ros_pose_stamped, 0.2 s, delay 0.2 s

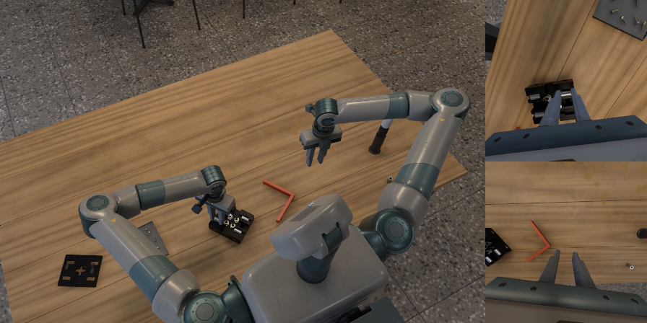R 474 -331 178, 0 0 -100, -17 -99 0, 31. L 478 50 56, -1 -1 -100, 82 57 -1, 25. Base. Camera -162 278 1403, 50 -26 -83, -44 -90 1
right_pose: {position: {x: 0.4743, y: -0.3311, z: 0.1783}, orientation: {x: 0.996, y: -0.084, z: -0.001, w: 0.001}}
right_gripper: {position: 0.0314}
left_pose: {position: {x: 0.4779, y: 0.0496, z: 0.0562}, orientation: {x: -0.462, y: -0.887, z: 0.006, w: 0.003}}
left_gripper: {position: 0.0254}
base: {forward: 0.0000, left: 0.0000, turn_left: 0.000}

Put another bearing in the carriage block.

right_pose: {position: {x: 0.4747, y: -0.3309, z: 0.1780}, orientation: {x: 0.996, y: -0.084, z: -0.001, w: 0.001}}
left_pose: {position: {x: 0.4776, y: 0.0496, z: 0.0521}, orientation: {x: -0.462, y: -0.887, z: 0.003, w: 0.002}}
left_gripper: {position: 0.0001}
base: {forward: -0.0001, left: 0.0003, turn_left: 0.001}
